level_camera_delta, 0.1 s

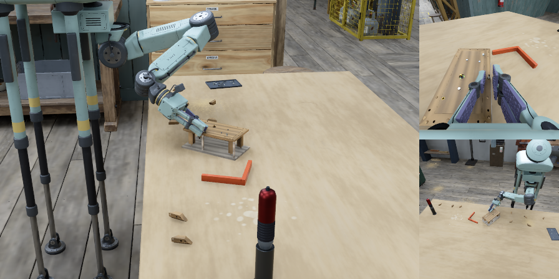R -31 671 1603, 77 46 -44, -50 0 -87, 14. Base. Camera 760, 0 41 91, 100 0 0

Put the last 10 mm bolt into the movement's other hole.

R499502500495500490500 B500500500
